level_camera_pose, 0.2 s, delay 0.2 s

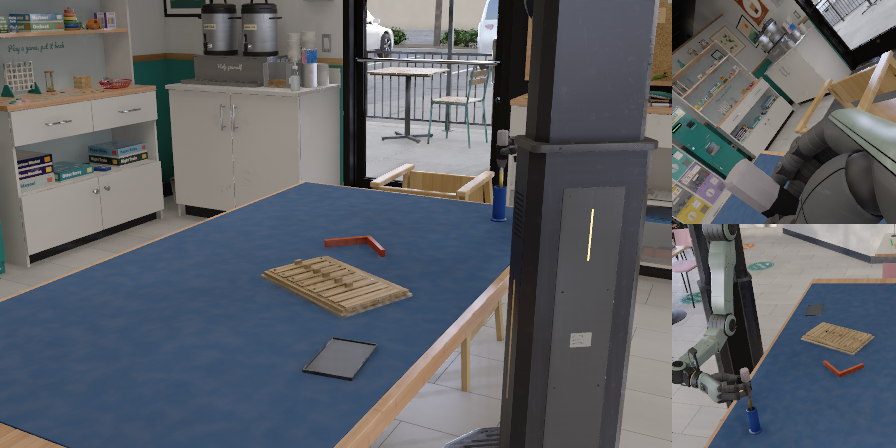R 500 419 2214, -98 18 -3, -2 8 100, 22, tips 17 35 148, 31 76 150, 9 78 149, -14 52 67. Base. Camera 637, 0 28 96, 100 1 0
R625605804402518497498508600022t500500500i500500500m500500500r500500500 B500500500

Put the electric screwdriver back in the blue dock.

R625615804402518497498508600008t507539483i497480493m498482492
